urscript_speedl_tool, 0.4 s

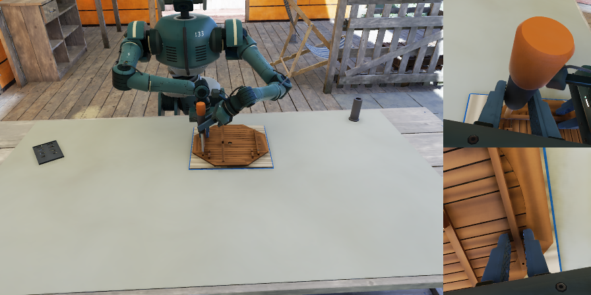R -86 761 1249, 1 100 -1, -100 1 0, 18. L -83 644 1125, -79 60 11, 13 -1 99, 29. Base. Camera 793, -1 55 83, 100 1 0

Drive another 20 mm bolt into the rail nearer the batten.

speedl(in_tool([0.003, 0.054, -0.094, 0.00, -0.01, 0.16]), a=5) # right
rq_move(227) # right
speedl(in_tool([0.009, 0.000, -0.007, 0.00, 0.00, 0.00]), a=5) # left
rq_move(255) # left
set_base([0.000, 0.000, 0.000])
